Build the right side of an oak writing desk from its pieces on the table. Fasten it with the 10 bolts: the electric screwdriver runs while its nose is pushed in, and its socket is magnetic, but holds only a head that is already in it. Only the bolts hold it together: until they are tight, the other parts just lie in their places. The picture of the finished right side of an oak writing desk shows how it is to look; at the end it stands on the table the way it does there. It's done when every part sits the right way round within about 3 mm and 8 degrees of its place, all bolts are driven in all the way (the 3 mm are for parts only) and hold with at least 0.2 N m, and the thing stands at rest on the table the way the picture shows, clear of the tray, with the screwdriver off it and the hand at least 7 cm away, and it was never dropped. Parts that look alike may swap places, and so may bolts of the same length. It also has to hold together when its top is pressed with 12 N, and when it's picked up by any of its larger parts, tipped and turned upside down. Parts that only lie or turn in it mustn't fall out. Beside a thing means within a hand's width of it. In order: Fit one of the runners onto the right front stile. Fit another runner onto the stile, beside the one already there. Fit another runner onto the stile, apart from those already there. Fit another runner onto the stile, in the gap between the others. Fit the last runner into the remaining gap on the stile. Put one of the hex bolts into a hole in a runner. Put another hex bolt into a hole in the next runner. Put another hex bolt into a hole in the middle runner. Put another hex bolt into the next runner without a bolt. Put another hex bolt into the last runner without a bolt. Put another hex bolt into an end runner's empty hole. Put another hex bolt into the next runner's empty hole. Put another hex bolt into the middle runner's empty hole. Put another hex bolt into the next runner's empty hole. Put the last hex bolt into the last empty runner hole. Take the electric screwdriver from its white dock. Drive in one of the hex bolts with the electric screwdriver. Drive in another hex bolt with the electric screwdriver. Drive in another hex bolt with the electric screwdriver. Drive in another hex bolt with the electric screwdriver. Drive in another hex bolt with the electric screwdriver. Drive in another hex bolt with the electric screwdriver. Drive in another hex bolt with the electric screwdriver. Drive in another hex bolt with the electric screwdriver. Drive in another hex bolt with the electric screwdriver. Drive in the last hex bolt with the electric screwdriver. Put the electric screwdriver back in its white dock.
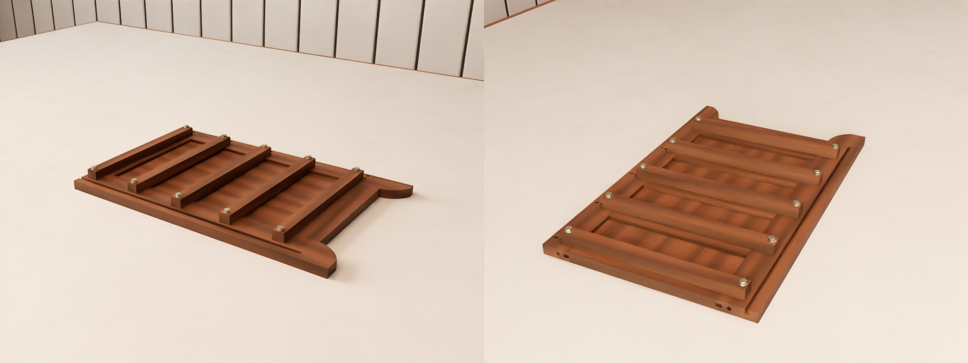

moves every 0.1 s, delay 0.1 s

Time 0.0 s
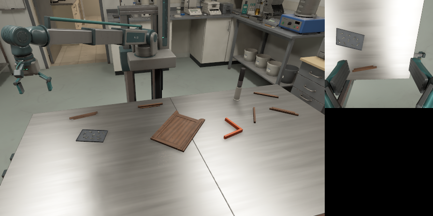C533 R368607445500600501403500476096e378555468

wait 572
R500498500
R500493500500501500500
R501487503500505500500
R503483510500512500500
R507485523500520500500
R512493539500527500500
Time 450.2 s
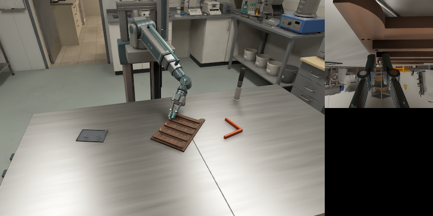C533 R514684510460564435587503450011e523635565

hold
hold
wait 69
R500500500500500500504
R499500500502500498500
R498499500504500495500
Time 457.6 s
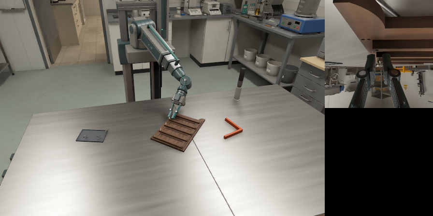C533 R514684510460565435587503450014e523635565

R497499499507500491500
R497498499509501488500
R497499499510501486500
R498498499511501485500
R498498498512500484500
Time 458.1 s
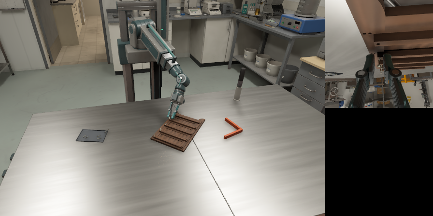C533 R513683510471577443586496449015e517629561

R498497498512500484500
R499497497511500484500
R498498497510500485500
R498499497509500487500
R499499498508500489500
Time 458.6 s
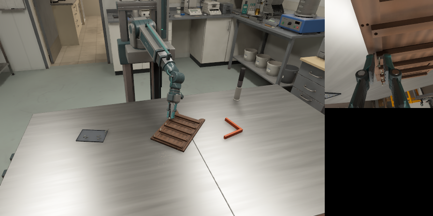C533 R513682509488589456584485448015e509623555

R499499498507500492500
R500499499505500494500
hold
hold
hold
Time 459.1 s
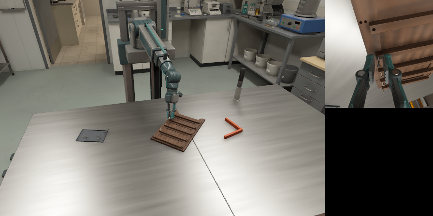C533 R513682509496592462583482447015e505621552

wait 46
R499500500
R498500499500500500486
hold
hold
hold
hold
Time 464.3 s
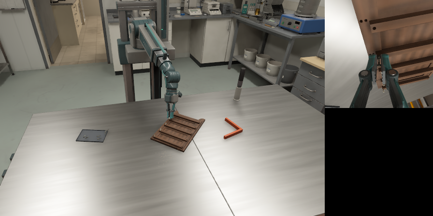C533 R512682509496592462583482447006e505621551

hold
hold
hold
hold
hold
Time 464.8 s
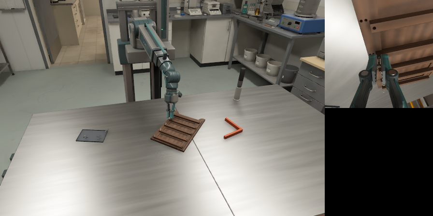C533 R512682509496592462583482447006e505621551

hold
hold
hold
hold
hold
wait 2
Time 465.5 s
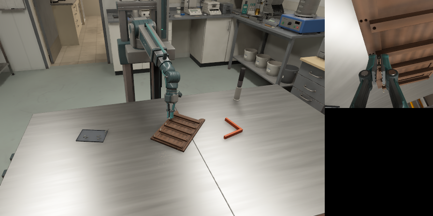C533 R512682509496592462583482447006e505621551

hold
R501501500499500502500
R501501501497500504500
R502501501495500507500
R502501501494500509500
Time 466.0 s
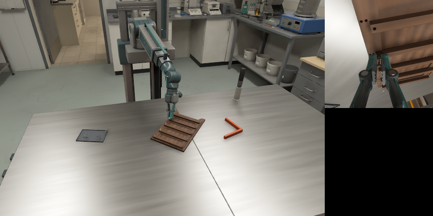C533 R512682509492591460583484447006e506622553

R503501501493500510500
R502501501492500511500
R503501502491500513500
R502501502491500514500
R503501502491500514500
